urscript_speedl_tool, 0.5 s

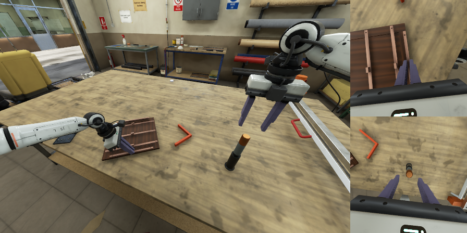R 278 284 311, 0 100 0, 93 0 -36, 62. L -241 549 386, 35 93 9, 25 0 -97, 8. Base. Camera 1338, 0 62 78, 100 0 0

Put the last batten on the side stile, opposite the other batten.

speedl(in_tool([0.000, 0.000, 0.000, 0.00, 0.00, 0.00]), a=5) # right
rq_move(131) # right
speedl(in_tool([0.000, 0.000, 0.001, 0.01, -0.01, 0.01]), a=5) # left
rq_move(212) # left
set_base([0.000, 0.000, 0.000])
